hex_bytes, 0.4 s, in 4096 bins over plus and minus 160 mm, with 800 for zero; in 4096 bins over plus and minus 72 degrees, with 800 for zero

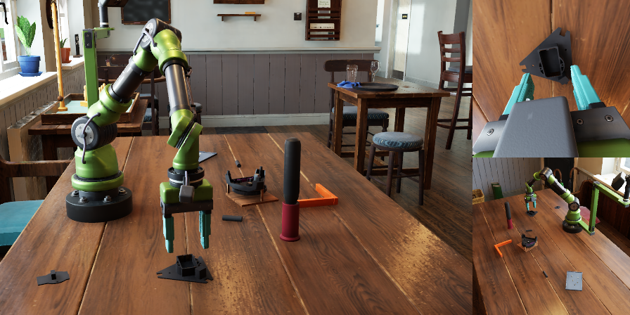R -97 425 938, -1 100 0, 96 1 29, 60. Camera 489, 0 26 97, 100 0 0

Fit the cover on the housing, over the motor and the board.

8008008538008008005D5
